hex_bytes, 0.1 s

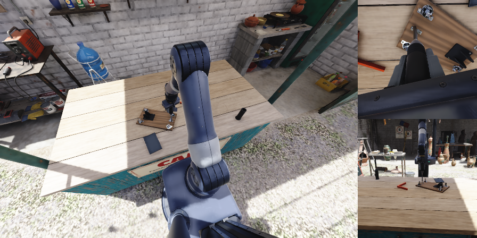R -60 672 544, -9 99 13, -82 0 -57, 33. Base. Camera 1604, 0 82 57, 100 0 0

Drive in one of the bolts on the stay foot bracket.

7FB8037DE800800800FFF800800800
